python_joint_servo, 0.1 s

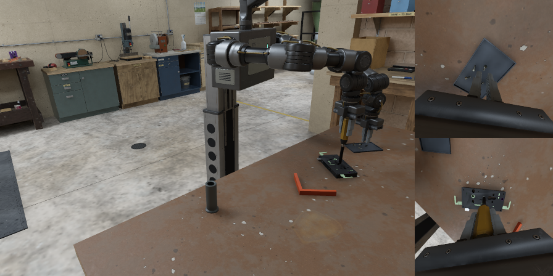R joints 90 7 -98 65 -83 4 86, 603 -102 173, 0 0 -100, 88 -47 0, 28. L joints 79 6 -107 41 -70 6 14, 641 179 42, 0 1 -100, 92 -40 0, 12. Torso joints 763. Base. Camera 857 -1283 624, -60 70 -39, 77 63 -5
right.servo_j([1.579, 0.129, -1.719, 1.141, -1.440, 0.070, 1.506])
right.gripper.move(0.028)
left.servo_j([1.376, 0.113, -1.870, 0.723, -1.217, 0.102, 0.251])
left.gripper.move(0.012)
torso.move(0.763)
base.move(0.000, 0.000, 0.000)

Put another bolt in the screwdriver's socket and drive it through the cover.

right.servo_j([1.580, 0.129, -1.718, 1.143, -1.442, 0.070, 1.508])
right.gripper.move(0.000)
left.servo_j([1.374, 0.113, -1.877, 0.726, -1.210, 0.106, 0.229])
